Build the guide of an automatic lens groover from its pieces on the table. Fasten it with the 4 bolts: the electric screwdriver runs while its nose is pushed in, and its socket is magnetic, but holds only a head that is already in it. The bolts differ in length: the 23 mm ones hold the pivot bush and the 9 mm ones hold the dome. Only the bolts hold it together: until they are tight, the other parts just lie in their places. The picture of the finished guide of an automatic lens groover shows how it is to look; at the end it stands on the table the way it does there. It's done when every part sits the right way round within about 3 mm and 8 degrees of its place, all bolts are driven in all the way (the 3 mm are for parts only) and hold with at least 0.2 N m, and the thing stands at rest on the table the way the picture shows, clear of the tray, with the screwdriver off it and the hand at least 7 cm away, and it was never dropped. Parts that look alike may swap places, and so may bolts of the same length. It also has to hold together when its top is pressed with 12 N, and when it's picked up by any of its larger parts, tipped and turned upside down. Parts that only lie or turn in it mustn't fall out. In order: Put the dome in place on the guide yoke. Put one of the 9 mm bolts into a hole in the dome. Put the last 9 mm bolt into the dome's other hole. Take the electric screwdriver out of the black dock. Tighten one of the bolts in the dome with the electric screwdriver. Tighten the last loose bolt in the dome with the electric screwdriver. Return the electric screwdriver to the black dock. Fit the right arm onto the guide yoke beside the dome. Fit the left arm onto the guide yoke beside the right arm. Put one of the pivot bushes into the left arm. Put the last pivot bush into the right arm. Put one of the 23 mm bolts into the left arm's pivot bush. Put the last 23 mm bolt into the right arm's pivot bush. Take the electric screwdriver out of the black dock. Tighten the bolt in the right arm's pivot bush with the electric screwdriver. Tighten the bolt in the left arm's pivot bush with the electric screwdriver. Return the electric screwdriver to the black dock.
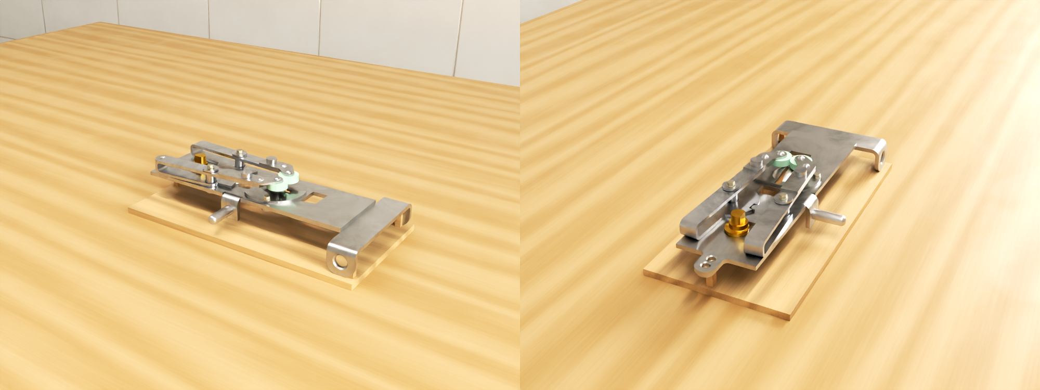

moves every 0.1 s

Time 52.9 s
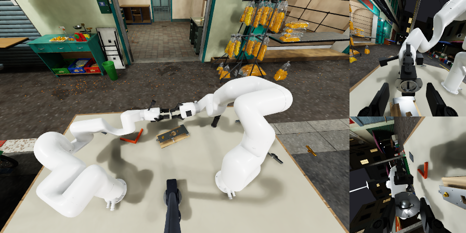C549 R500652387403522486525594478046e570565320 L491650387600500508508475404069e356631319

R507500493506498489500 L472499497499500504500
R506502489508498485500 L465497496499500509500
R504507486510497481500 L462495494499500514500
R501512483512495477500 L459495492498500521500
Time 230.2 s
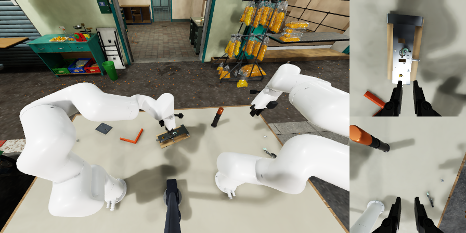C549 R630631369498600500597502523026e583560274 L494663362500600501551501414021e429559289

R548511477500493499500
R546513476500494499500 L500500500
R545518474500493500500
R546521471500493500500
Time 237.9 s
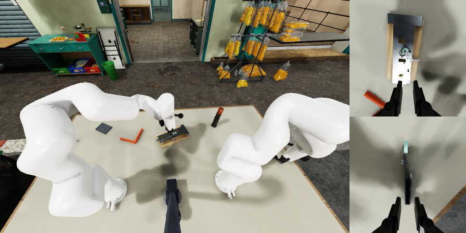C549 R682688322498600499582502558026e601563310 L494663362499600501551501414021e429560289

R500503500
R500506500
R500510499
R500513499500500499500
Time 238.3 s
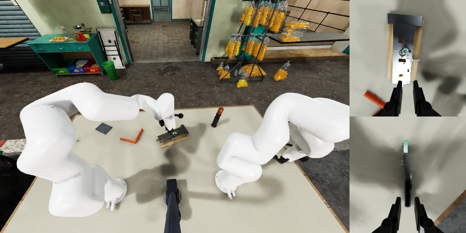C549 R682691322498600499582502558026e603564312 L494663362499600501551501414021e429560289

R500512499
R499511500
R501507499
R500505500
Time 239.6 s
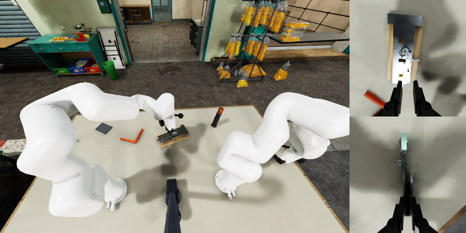C549 R682696322499600499582502558014e605566315 L494663362499600501551501414021e429560289

R500498500500500500494
R499494500
R499491501
R500491500
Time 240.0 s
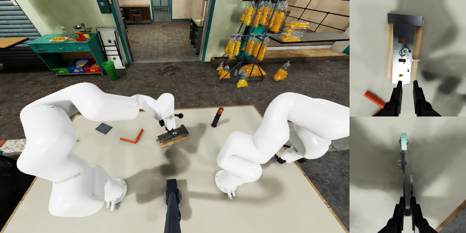C549 R682694322499600499582501557014e604565314 L494663362499600501551501414021e429560289

R499493500
hold
hold
hold
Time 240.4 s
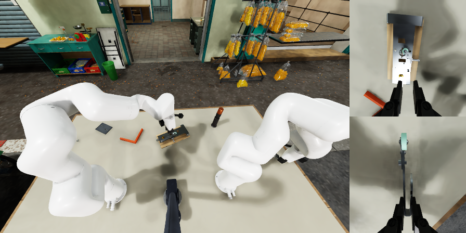C549 R682692322499600499582502558014e603564312 L494663362499600501551501414021e429560289

hold
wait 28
R500499500 L500499500
R499495500 L500496501500497499500
R497490501500501501500 L500491502499493498504
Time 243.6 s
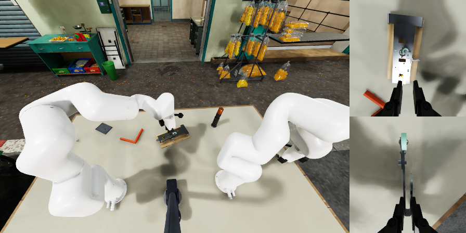C549 R682691321499600499582502558014e602564312 L494662362500600501553500415021e429559289

R492483503500501502500 L499486504499488496500
R485477506500502504500 L499481506499483495500
R477470508500503506500 L499475508498478494500
R468467511499503508500 L500471511497475493500
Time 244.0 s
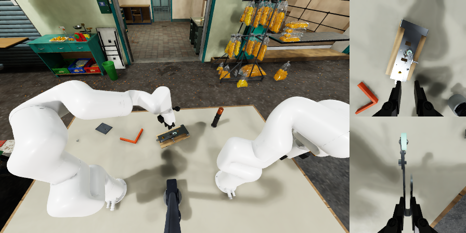C549 R674681324493600499583506555014e597560301 L493654364508600499573494432025e425559287

R461467513499504510500 L499470515497473493500
R455469514498504511500 L499473518496473493500
R452471513498504512500 L499476522496473492504
R450474513498504512500 L497480527496473492500
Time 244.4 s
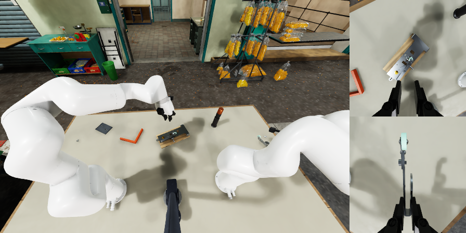C549 R656668329479598498585519550014e589559281 L493643373519598500592482466025e422559287

R448478514498505512500 L498485529496474492500
R446481516498505512500 L500492528495476492500
R444483517498504512500 L500499525496479493500
R444485517498504512500 L500504520497484494500
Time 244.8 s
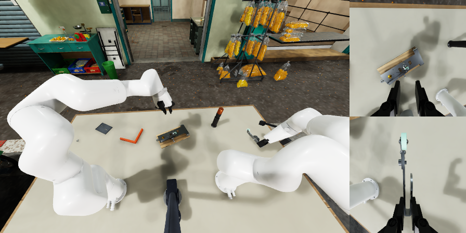C549 R634661336465594497584533543014e585561270 L493640384529596502596471498029e426559290

R444486517497504512500 L502509514498490496500
R447487517497504512500 L502510509499494498500
R448488518497504511500 L503509504500497499503
R447490518498504511500 L501506501501499499503
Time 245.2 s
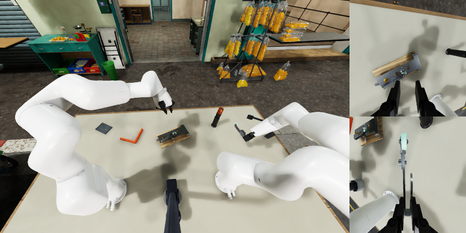C549 R612656343451587495580547536013e584562266 L493644387531595503595469507032e429560292

R444490518498504511500 L501504500500500500503
R446491517497504512500 L501501499500500500495
R446491516497503512500
R445493516497503511500
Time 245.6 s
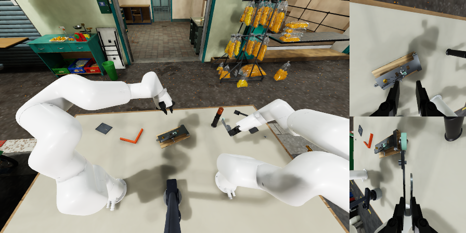C549 R590652349438578494574560530013e585563264 L494644387531595503595468507028e429560292

R444493517497504511500 L500500500500501500505
R445494517497504511500
R444496517497504511500 L499500500500500500500
R444497518497504511500 L500500500
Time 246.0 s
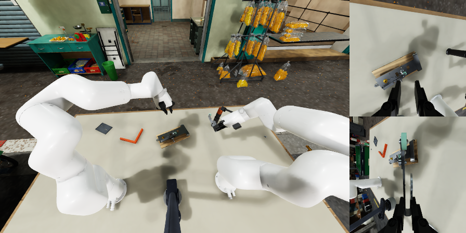C549 R567650356428569493566571523013e587562266 L493644387531595503595468506027e429560293

R445498517496504511500
R444498517496503512500
R445499517496503511500
R444500518496503511500
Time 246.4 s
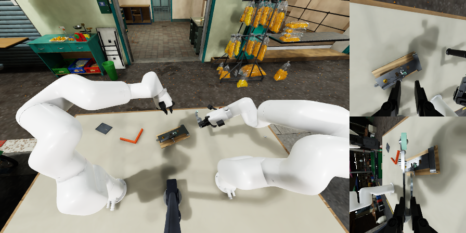C549 R547649362419558492556581517013e589560275 L494644387531595503595468506027e429560293

R445500518497504511500
R443500517496504511500
R443501518496504511500
R445504517496503511500
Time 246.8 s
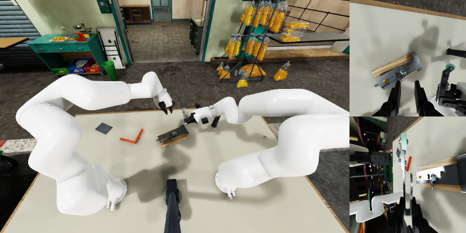C549 R521650370410544492543590508013e586558289 L494644387531595503595468506027e429560293

R448505515496502510500
R454505513497502509500
R462504510498502507500
R471504506498502505500
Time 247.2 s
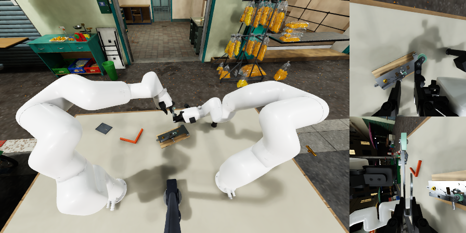C549 R503651375406533492533594503013e579559303 L494644387531595503595468506027e429560292

R480503504
R489502503500501502500
R494501502
hold
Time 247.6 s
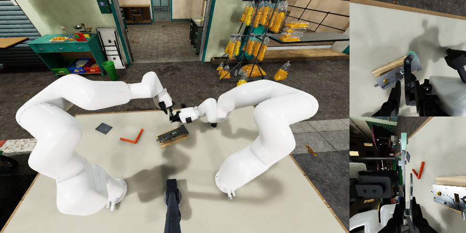C549 R499652375405531492531595502013e577560306 L494644387531595503595468506027e429560293

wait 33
L501502500
L501504500
L502507500
L503509500
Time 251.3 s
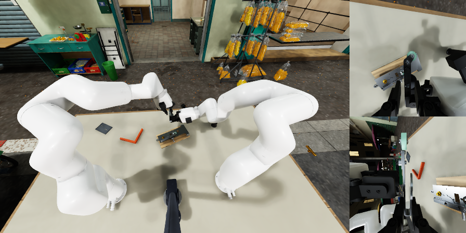C549 R499652375405531492531595502013e577560306 L494645387531595502595468506027e430560293

L503510500
L502509500
L501505501
L501504500
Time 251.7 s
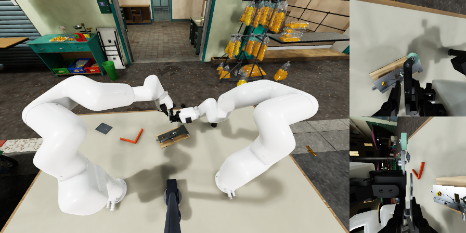C549 R499652375405531492531595502013e577560306 L495649387531595502595469506027e431561294

L501502500
hold
hold
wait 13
L500500500500500500481
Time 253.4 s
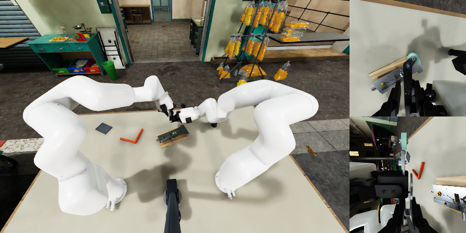C549 R499652375405531492531595502013e577560306 L495650387531595503595468506027e431561294

hold
hold
hold
hold
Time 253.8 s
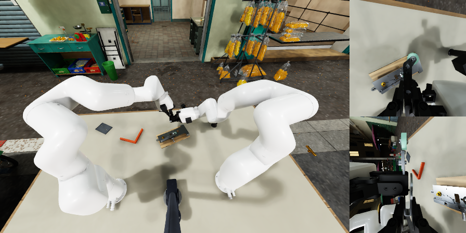C549 R499652375405531493531595502013e577560306 L495650387532595503595468506014e431561294

hold
R500500500500500500514
R500500500500500500513
hold
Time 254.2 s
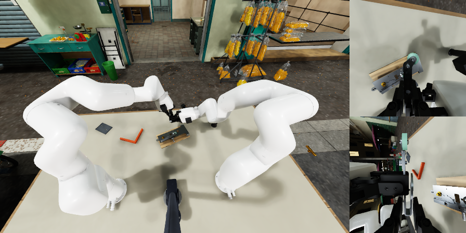C549 R499652375405531493531595502021e577560306 L495650387531595502595469506014e431561294

hold
hold
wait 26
R501499500
R505498500
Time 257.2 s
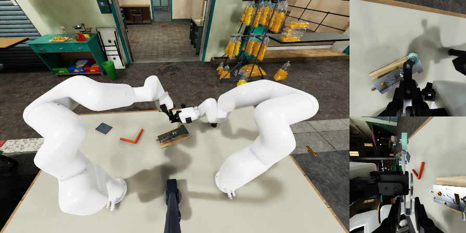C549 R499652375405531492531595502027e577560306 L495650387531595503595468506014e431561294

R510497501
R518494502500500499500
R523490501500500497500
R530484503500500493500 L499497500
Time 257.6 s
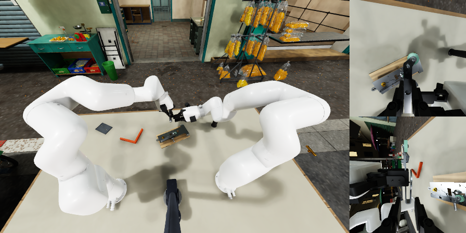C549 R506650376406532493532595502027e580559303 L495650387531595503595468506014e431561294

R534478502500500489500 L497494499501502501500
R539473502500500483500 L495492495502505502500
R543470500501500477500 L494493490502510503500
R546472500501500474500 L494498485503516505500
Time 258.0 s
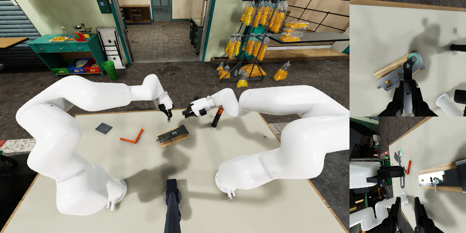C549 R524638376418556494556583503027e586558287 L493647384529596502596472496014e429560292

R551474501501501473500 L493505482505520506500
R555480500501501471500 L493513481505524507500
R555485500501500471500 L493519483505526507500
R556490500501500471500 L495524486504527508500
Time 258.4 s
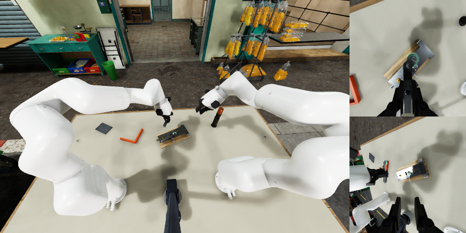C549 R543631376441580496580559503027e588560274 L491652378521598501592481466014e426559290

R559492500501501471500 L496527488504528508500
R557496500501501471500 L497528490504528507500
R554498500501501472500 L497527492503527506500
R551500501501501474500 L496529493502528507500
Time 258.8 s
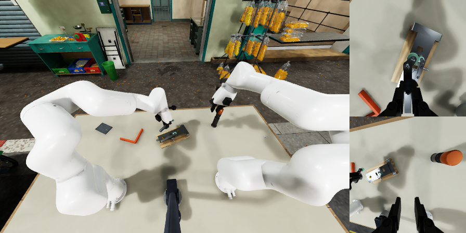C549 R569629376481598499598519501027e585561270 L489665373509600499568493427014e430560292

R544501501501500479500 L497527495502527507500e517504505
R530502501500500485500 L497526497502523506500
R519502500500500489500 L499526497501519504500
R508502500 L500524499501514503500
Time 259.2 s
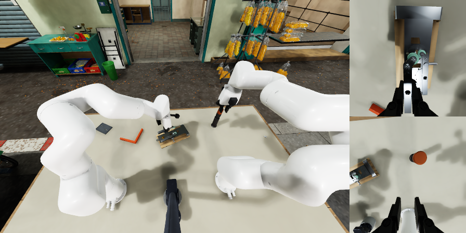C549 R581630376498600500600502501027e583561270 L488675372502600500545499411014e437562294

R502500500 L500522499501509502500
L499519500500505501500
L499515500
L501509500
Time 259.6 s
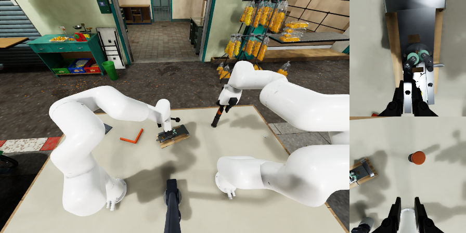C549 R581630376500600500600500501027e583561270 L488683372500600500537500407014e441564297

L501507499
hold
L500501500
hold
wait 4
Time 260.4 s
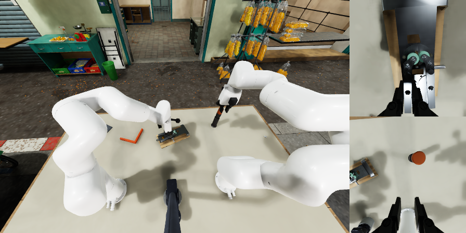C549 R581630376500600500600500501027e583561270 L488684371500600500537500407014e442565297

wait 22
L500500500
L500502500
L500503500
L500504500
L500503501
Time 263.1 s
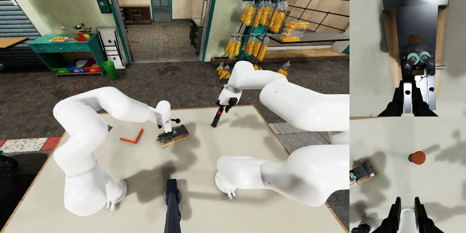C549 R581630376500600500600500501027e583561270 L488685371500600500537500407014e443565298

hold
hold
hold
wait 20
L500501500499500500515
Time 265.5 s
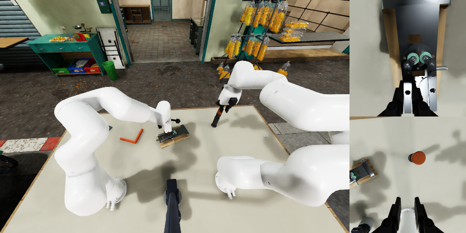C549 R581630376500600500600500501027e583561270 L488686372500600500537500407014e443565298

L500501500499500500507
hold
hold
hold
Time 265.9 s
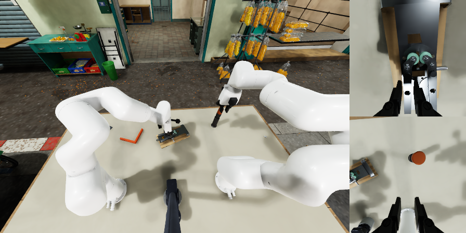C549 R581630376500600500600500501027e583561270 L488686371500600499537499407023e443565298

hold
hold
hold
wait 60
R502500501500500501500 L500498500
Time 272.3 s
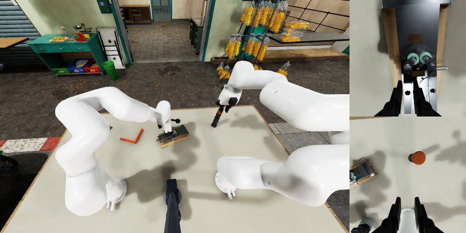C549 R581630376500600500600500502027e583561270 L488686372500600499537499407021e443565298

R506499505498499503500 L500494500
R514499509496497506500 L499487500
R524498513494495510500 L496478500
R535497517494493514500 L490470499
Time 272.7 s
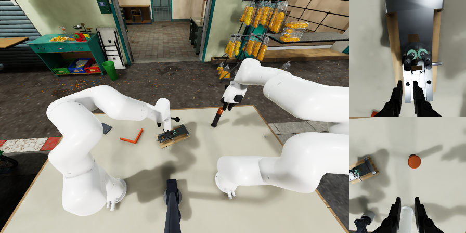C549 R588629381490599493599511506027e584559277 L487679372500600499537499407021e440564296

R542497519494492518500 L482464500
R549500518495492521500 L473461500500500501500
R552502514498493522500 L464462501
R553504510501493522500 L457465501
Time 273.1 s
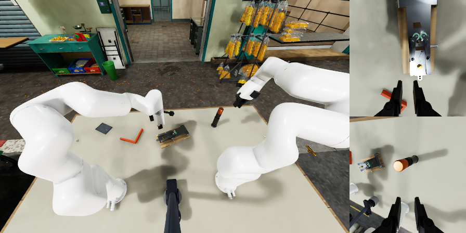C549 R608629387463592486591539516027e587558298 L475664372500600500537500407021e426559290

R554506506505494521500 L452471501500500500500
R554509503507495520503 L450476501
R555512500510497519500 L447480501e465501483
R553515499513498518500 L447485500
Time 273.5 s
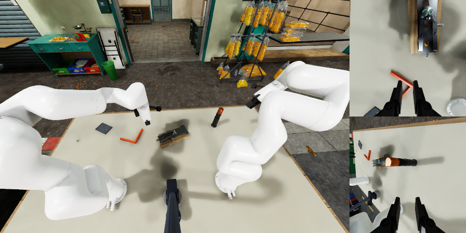C549 R630633389440580493575559529030e595564317 L454654372501600500536500407021e411558282

R554518496515499516496 L444489499
R551519494517500513495 L445493498
R549522491519500511500 L443495498
R548525488521501509500 L445498498e481506484
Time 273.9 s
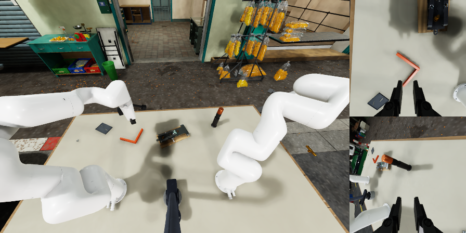C549 R649640387428569508565563542025e610573326 L434651371501600500536500407021e400560274

R545529487522502506500 L452500498500500501500
R542532485523502503500 L461502498
R538534483523503500500 L474502499
R536538482523503498500 L483502499
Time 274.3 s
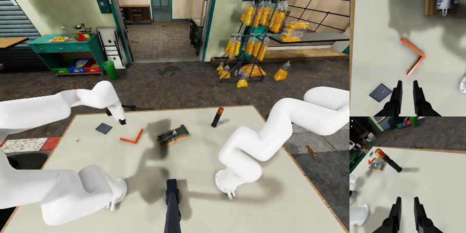C549 R669654380425558533563547561025e623580326 L417652370500600500536500407021e396562269

R533541482523503495500
R529543483522502493500 L498500500
R526544482522502490500
R521544482520502489500
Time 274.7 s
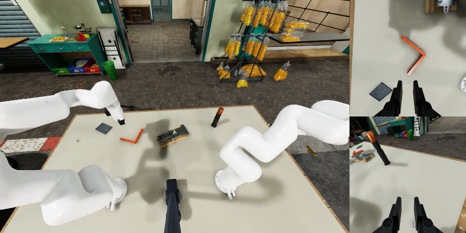C549 R681672372432552552568518571025e632587322 L415652370500600500536500407021e395562269

R516543484516502490500
R510537488511502492500
R505531494507501494500
R502524496504501497500
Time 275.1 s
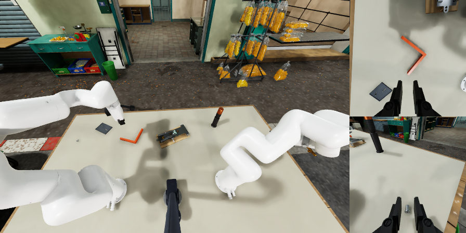C549 R685685368438550560570502571025e638592320 L416652370500600500536500407021e395562269

R499516500
R499509499
R500503500
hold
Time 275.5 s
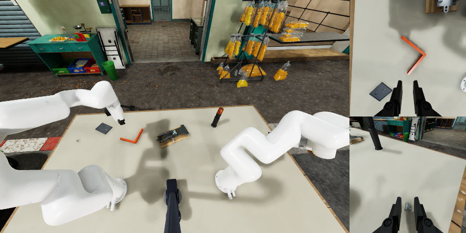C549 R685690368439549561571500571025e639595320 L416652370500600500536500407021e395562269

hold
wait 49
R500502500
R500504500500499500500
R499507500
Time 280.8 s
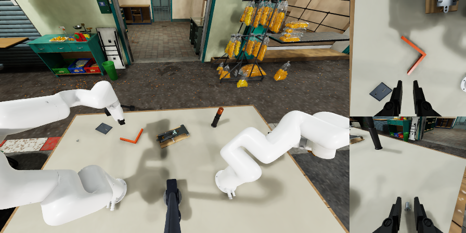C549 R685691368438550561570500571025e640595321 L416652370500600500536500407021e395562269

R500508500499499499500
R500509500
R500507500
R500505500
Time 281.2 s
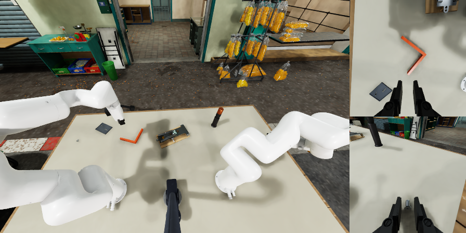C549 R685693368438551560570500572025e640596321 L416652370500600500536500407021e395562269

hold
R500505500
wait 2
R499505499500500501500
hold
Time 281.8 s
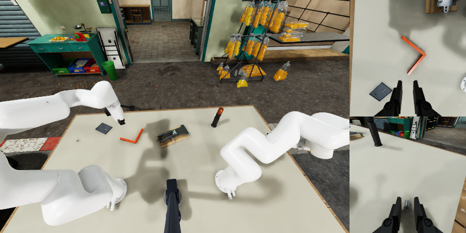C549 R685693368438551560570499572025e641597321 L416652370500600500536500407021e396562269

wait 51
R498505499
R498503499
R498501499499500500500
R498498499498500499500
R498495500496500497500
